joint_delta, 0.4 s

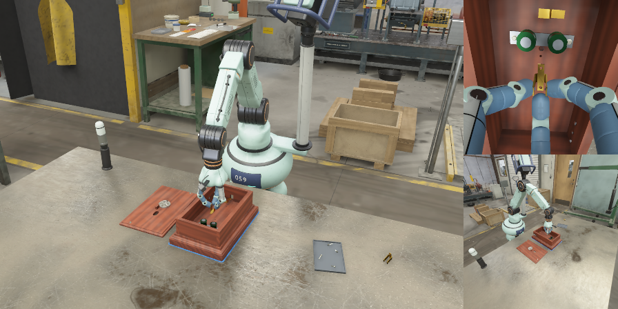R joints -6 22 98 -1 50 125, 480 52 111, -1 0 -100, -47 -88 1, 7, tips 0 -15 146, 12 7 145, -4 2 141. Torso joints 180. Base. Camera 1561 565 907, -82 -34 -45, -39 92 2

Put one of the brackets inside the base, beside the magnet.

R499512510496475504493t500507497i495491496m500500500 B500500500
